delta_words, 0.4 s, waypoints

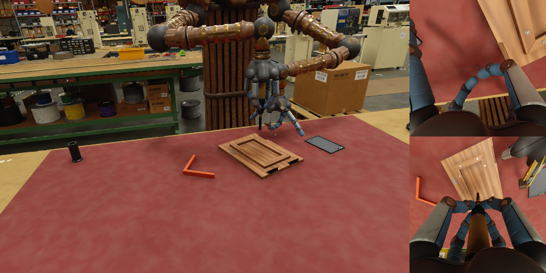R 211 348 975, 1 100 -1, 82 -1 -57, 24, tips 0 -21 177, 23 1 178, 0 23 178, -22 2 179. L 327 547 1155, 0 100 1, -74 0 -67, 6, tips 0 13 163, 145 0 158, 0 -13 163, -146 0 157. Base. Camera 589, -2 44 90, 100 5 0

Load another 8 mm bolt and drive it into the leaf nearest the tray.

R up 1 close 15t499527482i466500477m499463473r535501476 L down 3 tipaway 0 open 1t500500500i499500501m500500500r500500500 B500500500
